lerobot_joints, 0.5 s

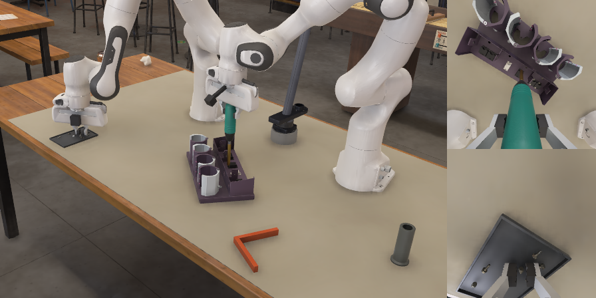R joints -9 31 -8 131 13 19 -65, 551 -528 19, 1 0 -100, -59 81 -1, 11. L joints -69 19 118 147 -24 45 68, 338 29 218, 0 0 -100, -1 -100 0, 36. Camera 1479 1068 888, -65 -61 -46, -70 72 4
{"right_j1.pos": -8.9, "right_j2.pos": 30.9, "right_j3.pos": -8.0, "right_j4.pos": 131.0, "right_j5.pos": 13.3, "right_j6.pos": 18.7, "right_j7.pos": -64.5, "right_grip.pos": 14, "left_j1.pos": -69.5, "left_j2.pos": 19.1, "left_j3.pos": 118.2, "left_j4.pos": 147.3, "left_j5.pos": -24.2, "left_j6.pos": 44.7, "left_j7.pos": 67.6, "left_grip.pos": 45}

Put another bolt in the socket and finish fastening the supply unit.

{"right_j1.pos": -9.0, "right_j2.pos": 31.1, "right_j3.pos": -7.9, "right_j4.pos": 130.9, "right_j5.pos": 13.4, "right_j6.pos": 18.6, "right_j7.pos": -64.5, "right_grip.pos": 8, "left_j1.pos": -69.6, "left_j2.pos": 19.3, "left_j3.pos": 118.3, "left_j4.pos": 147.2, "left_j5.pos": -24.3, "left_j6.pos": 45.0, "left_j7.pos": 67.6, "left_grip.pos": 33}
